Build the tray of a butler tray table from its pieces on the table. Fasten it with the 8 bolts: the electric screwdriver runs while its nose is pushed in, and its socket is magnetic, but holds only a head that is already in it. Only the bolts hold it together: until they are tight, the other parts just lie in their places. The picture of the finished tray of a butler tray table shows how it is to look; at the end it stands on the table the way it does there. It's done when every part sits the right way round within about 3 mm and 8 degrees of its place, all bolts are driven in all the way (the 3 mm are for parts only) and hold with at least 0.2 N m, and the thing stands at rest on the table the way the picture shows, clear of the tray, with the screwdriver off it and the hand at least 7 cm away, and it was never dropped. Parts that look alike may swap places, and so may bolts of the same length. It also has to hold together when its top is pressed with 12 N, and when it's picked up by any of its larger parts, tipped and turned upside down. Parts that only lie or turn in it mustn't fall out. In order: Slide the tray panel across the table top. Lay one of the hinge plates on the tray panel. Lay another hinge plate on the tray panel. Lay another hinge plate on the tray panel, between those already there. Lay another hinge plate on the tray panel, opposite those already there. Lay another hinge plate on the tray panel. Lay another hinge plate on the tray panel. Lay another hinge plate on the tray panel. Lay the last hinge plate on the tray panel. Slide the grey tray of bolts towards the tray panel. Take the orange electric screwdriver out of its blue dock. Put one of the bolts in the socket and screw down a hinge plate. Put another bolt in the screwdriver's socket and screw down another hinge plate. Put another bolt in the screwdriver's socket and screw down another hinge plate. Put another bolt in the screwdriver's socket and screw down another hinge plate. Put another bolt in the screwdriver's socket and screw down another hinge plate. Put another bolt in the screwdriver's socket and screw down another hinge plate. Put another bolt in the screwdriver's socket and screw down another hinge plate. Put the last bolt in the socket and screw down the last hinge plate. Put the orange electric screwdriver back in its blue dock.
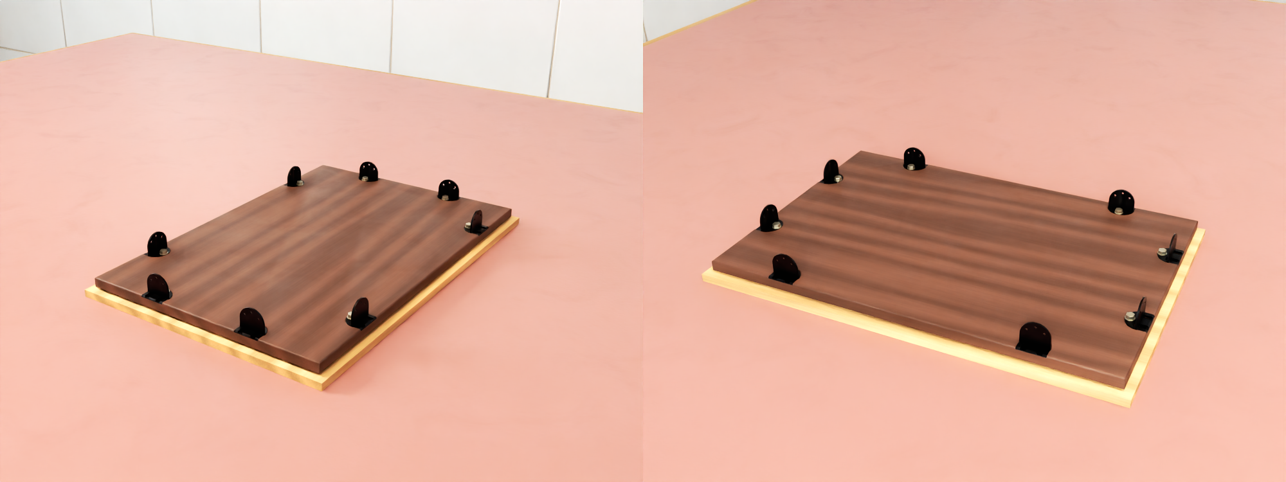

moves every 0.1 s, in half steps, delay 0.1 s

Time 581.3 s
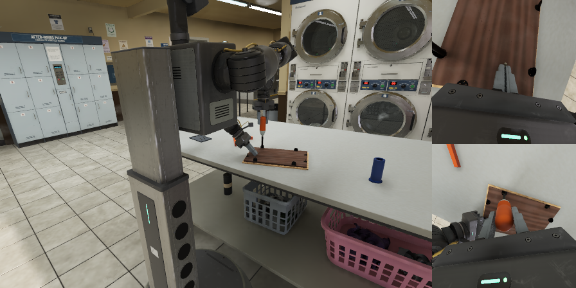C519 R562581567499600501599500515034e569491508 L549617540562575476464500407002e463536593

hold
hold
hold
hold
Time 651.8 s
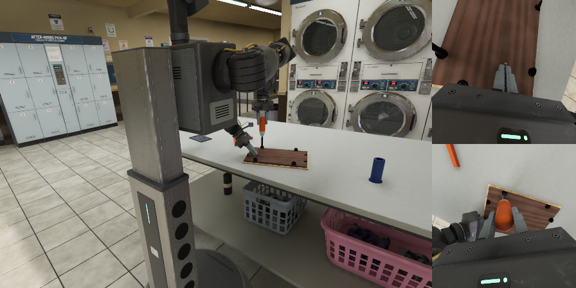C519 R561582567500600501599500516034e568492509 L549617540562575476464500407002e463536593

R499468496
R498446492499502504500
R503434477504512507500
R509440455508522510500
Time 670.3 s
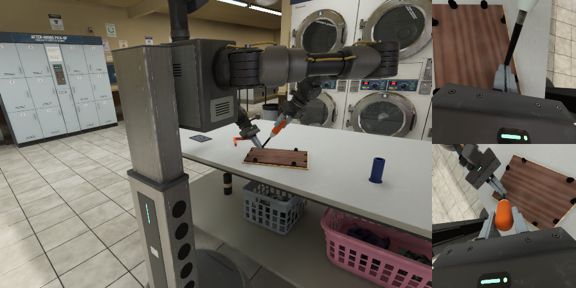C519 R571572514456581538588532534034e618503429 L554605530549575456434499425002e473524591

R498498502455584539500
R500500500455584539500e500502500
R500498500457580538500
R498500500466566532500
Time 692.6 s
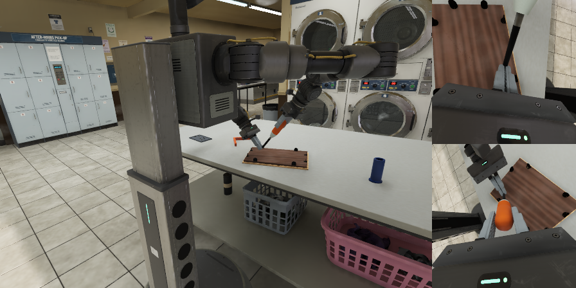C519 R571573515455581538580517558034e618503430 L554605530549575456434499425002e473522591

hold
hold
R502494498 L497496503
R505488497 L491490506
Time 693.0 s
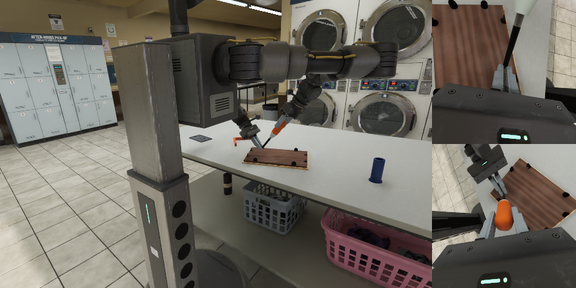C519 R571573515455581538580517558034e618503430 L554605530549575456434499425005e473522590

R506478499498502498500 L485482514498494502500
R503470503493504495500 L475478524493488508500
R489468525486508491500 L465476538487474517500
R473472555479514488500 L456482551480460529500
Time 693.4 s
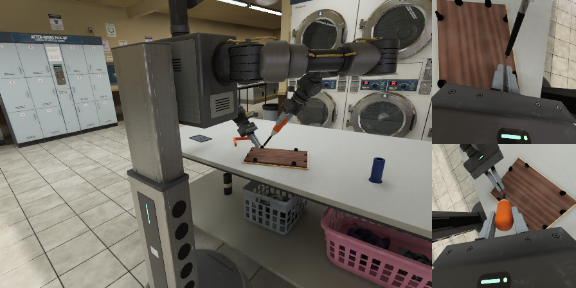C519 R572569515458583536581518555033e618501431 L550602534549576457438495421005e470520593

R454478588471520482500 L448492561470442539500
R440486609466524477500 L445506567465428547500
R429494624463528473500 L441512568462420549500
R423502626465530471500e367438716 L437510569464416549500e445496520
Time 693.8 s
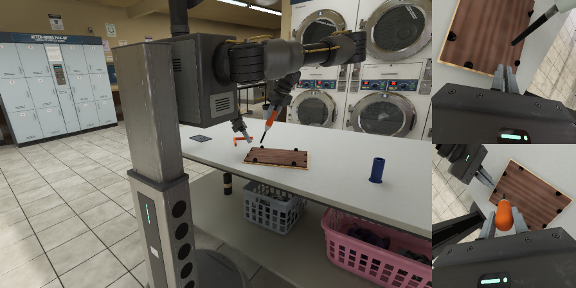C519 R563565533473594522590516540033e612492459 L540601546545580461482465408005e459518598

R427510614469530470500e345440690 L437508569464414549500
R437516596476526473500e345454649 L441506566468414548500
R452524570483518479500e370478605 L445510565470412548500
R472528547491512488500 L447510567471410545500
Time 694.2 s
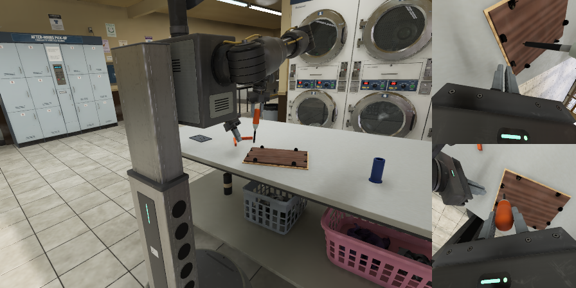C519 R549568555494600504598505519034e584482497 L527603560539585465549449429005e448518602

R487530523496506493500 L447514567471408543500
R496524509 L450512568473408543500
R498514500 L448512569475406542500
L448510569476406540500e468496505
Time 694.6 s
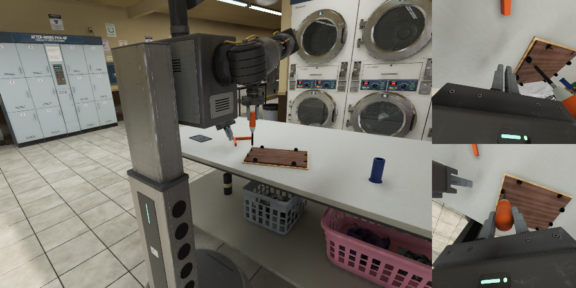C519 R546574560499600501599501515034e571483507 L517605574532590471591462485005e439519604

L448510569480404537500
L448508569482404537500
L445508567481402535500
L445506567483402533500
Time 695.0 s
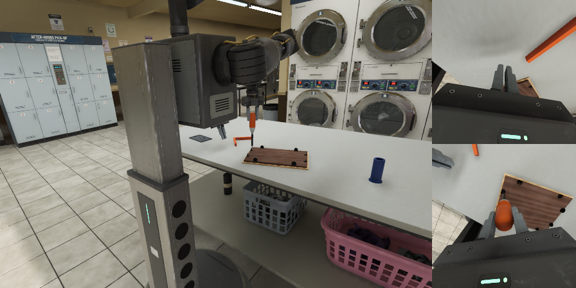C519 R546574560499600501599501515034e571484507 L506607588526594477585489551005e432519605

L444508570487400532500
L446508571488402529500e480496500
L447508575490398529500
L449508577492398526500
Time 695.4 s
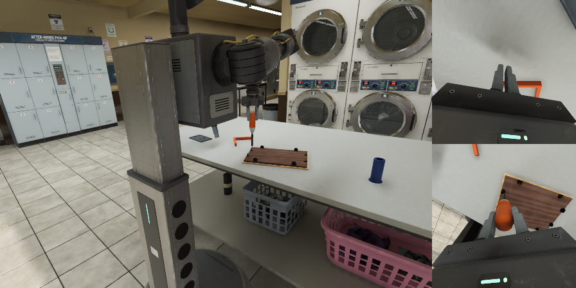C519 R546574560499600501599501515034e571484507 L495609602520597483532511594005e426519605

L447510573493398524500
L446508569495398524500
L445508567497398521500
L444506570498396521500
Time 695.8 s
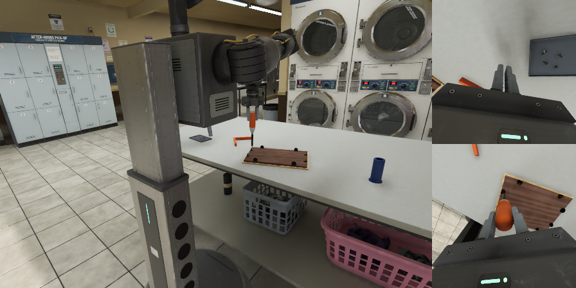C519 R546574560499600501599501515034e571483507 L485611617513599489460515590005e423520604

L442508570500398518500e494502499
L442508570502396516500
L447506565505404513500
L451506556505414511500
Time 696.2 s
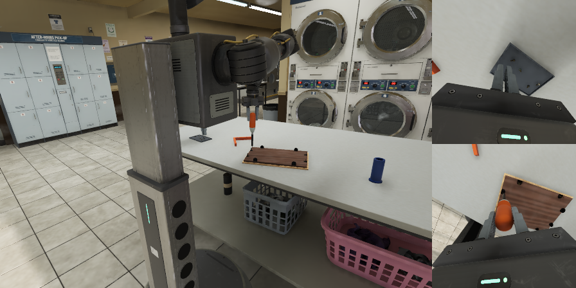C519 R546574560499600501599501515034e571484507 L473613632506600496409507540005e422521604

L462502543504434509500
L474502528506454507500
L485500514503476503500
L493500506502490502500
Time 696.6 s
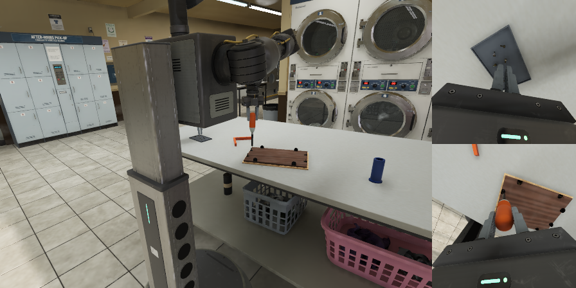C519 R546574560499600501599501515034e571483507 L466613640501600500400501499005e422523604

hold
hold
hold
hold
hold
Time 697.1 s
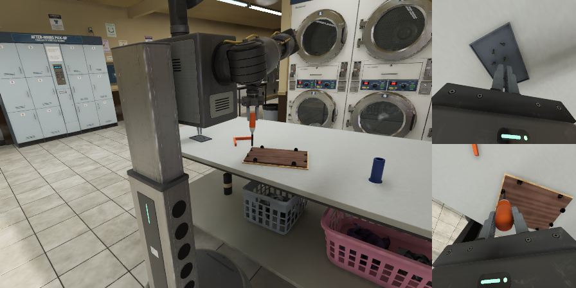C519 R546574560499600501599501515034e571483507 L466613640500600501400500497005e422523604

hold
hold
hold
hold
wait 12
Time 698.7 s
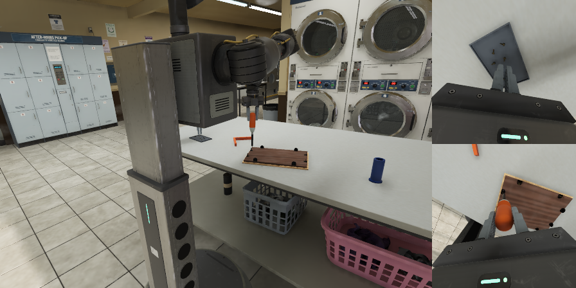C519 R546574560499600501599501515034e571483507 L466613640500600501400500497005e422523604

hold
hold
hold
hold
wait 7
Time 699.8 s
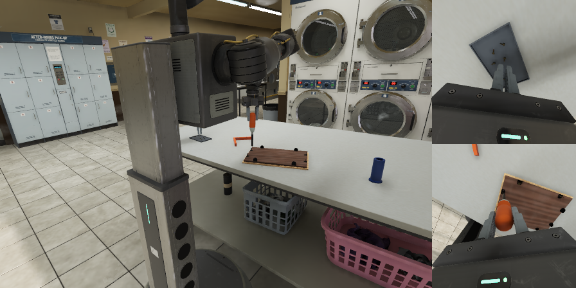C519 R546574560499600501599501515034e571483507 L466613640500600501400500497005e422523604

hold
hold
hold
hold
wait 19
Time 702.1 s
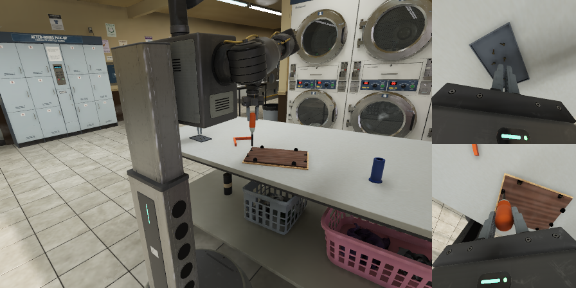C519 R546574560499600501599501515034e571483507 L466613640500600501400500497005e422523604

hold
hold
hold
hold
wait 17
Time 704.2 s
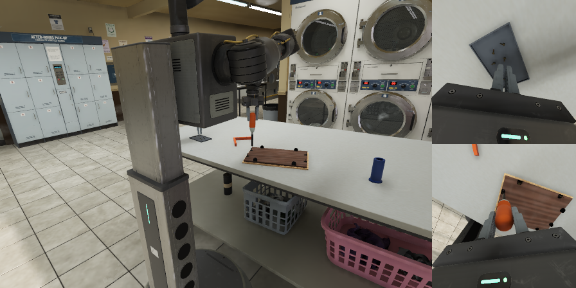C519 R546574560499600501599501515034e571483507 L466613640500600501400500497005e422523604

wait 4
R502500502
R503504503 L500502498
R503510503 L500508498
R504514501 L500514500498498500500
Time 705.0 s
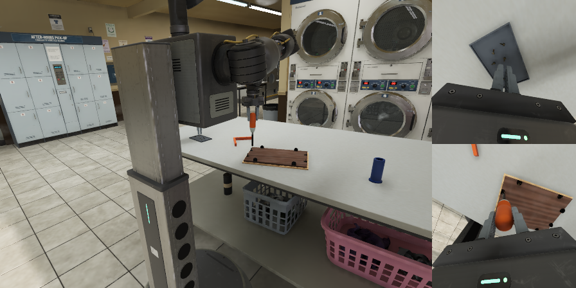C519 R547574560499600501599501515034e571484507 L466613640500600501400500497005e422523604

R504514501 L500518500
R502512500 L500520500
R500510500 L502522500
R498506498 L500520500
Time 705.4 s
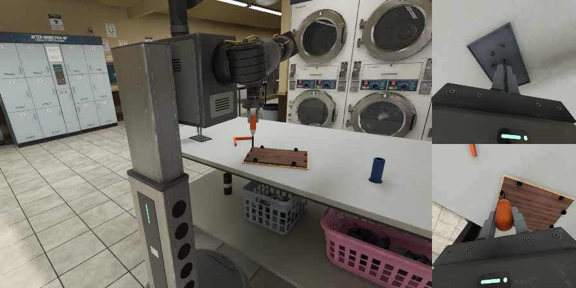C519 R547578560499600501599501515034e571486507 L466617640500600500400500496005e424525603

R498504498 L500518498
R500502498 L500514500
R500502500 L502510500
R500502500 L502506500
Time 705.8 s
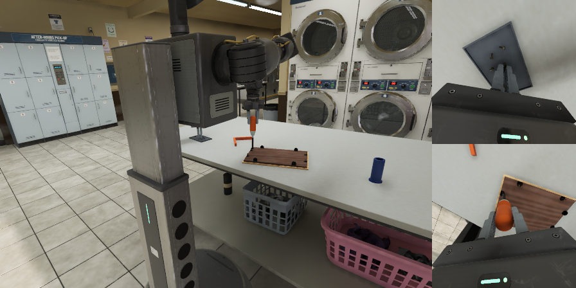C519 R547579560499600501599501515034e571487508 L466621640500600500400500496005e425527603

R500502498 L500504498
R500502498
hold
R500502500498500500500 L500502500
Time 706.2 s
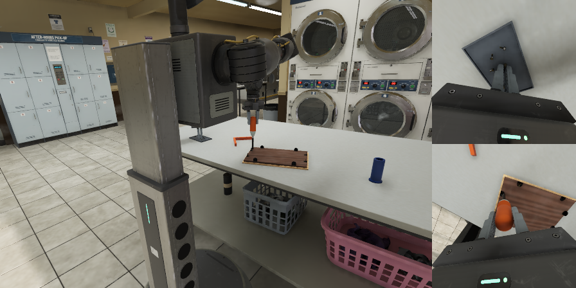C519 R547579560499600501599501515034e571487508 L466622640500600500400500496005e426527603

hold
hold
hold
hold
hold
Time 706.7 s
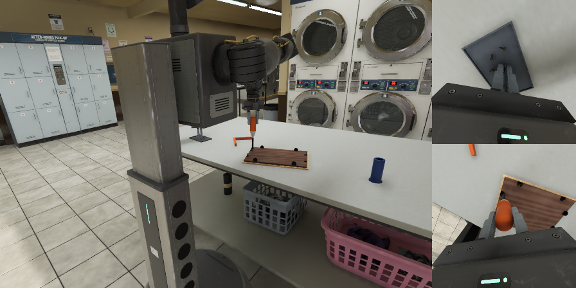C519 R547579560499600501599501515034e571487508 L466622640500600500400500496005e426527603

hold
hold
hold
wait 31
R500498498
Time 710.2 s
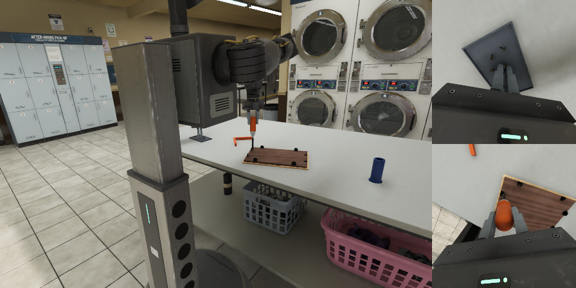C519 R547579560499600501599501515034e571487508 L466622640500600500400500496005e426527603

R498496498
hold
hold
hold
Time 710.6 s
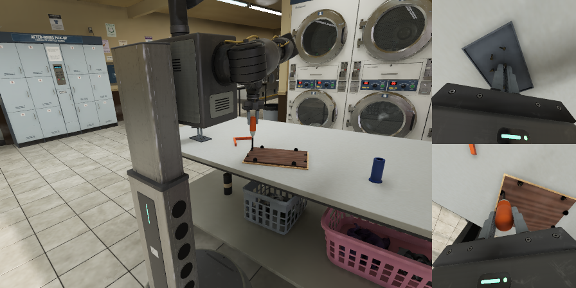C519 R547579560499600500599501515034e570487508 L466622640500600500400500496005e426527603

R500498500
R500500500
hold
R498502500
hold
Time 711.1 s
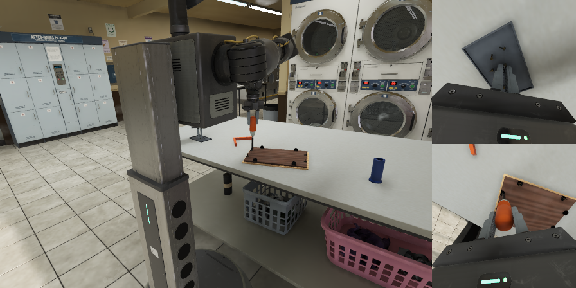C519 R547579560499600500599501515034e570487508 L466622640500600500400500496005e426527603

hold
R500502500
hold
hold
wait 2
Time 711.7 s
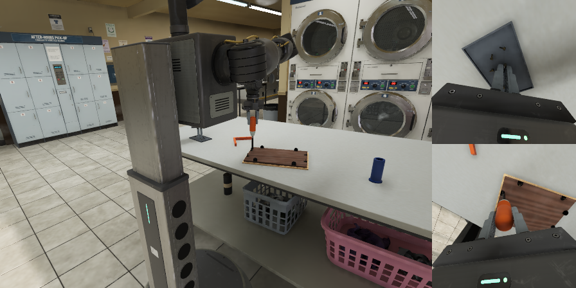C519 R547579560499600500599501515034e570487508 L466622640500600500400500496005e426527603

hold
hold
hold
hold
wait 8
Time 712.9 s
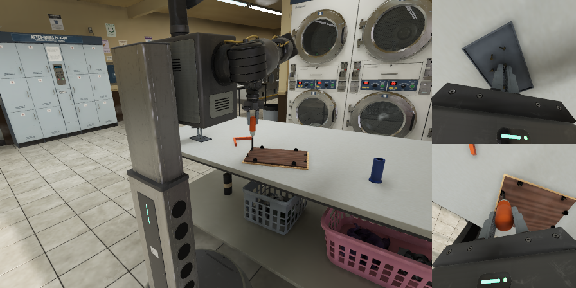C519 R547579560499600500599501515034e570487508 L466622640500600500400500496005e426527603

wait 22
R500500500
R500498500
R500494500
R500494502
hold
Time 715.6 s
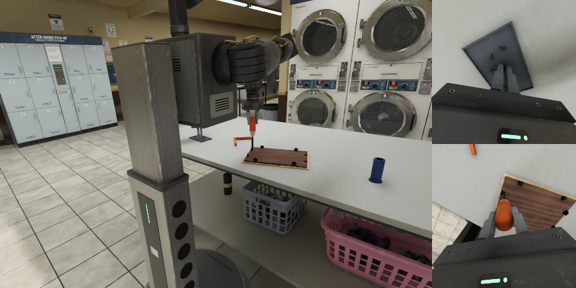C519 R547579560499600500599501515034e570487508 L466622640500600500400500496005e426527603

R500500502
hold
R500502500
R500502500
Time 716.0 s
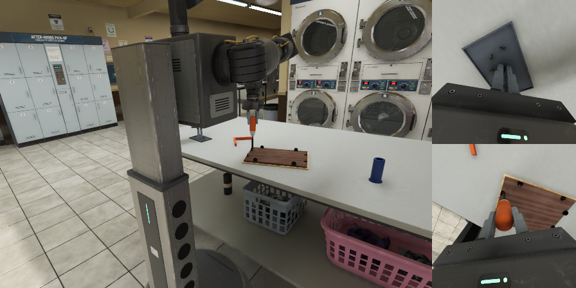C519 R547579560499600500599501515034e570487508 L466622640500600500400500496005e426527603

R500504500
R498504500
hold
hold
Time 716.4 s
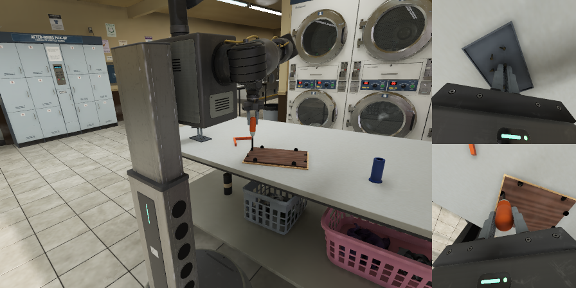C519 R547580560499600500599501515034e570488508 L466622640500600500400500496005e426527603

hold
hold
hold
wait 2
R500498500
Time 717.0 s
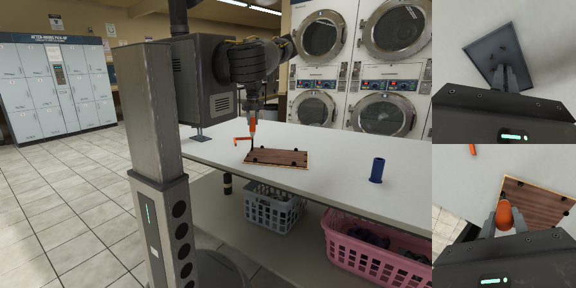C519 R547580560499600500599501515034e570488508 L466622640500600500400500496005e426527603

hold
hold
hold
hold
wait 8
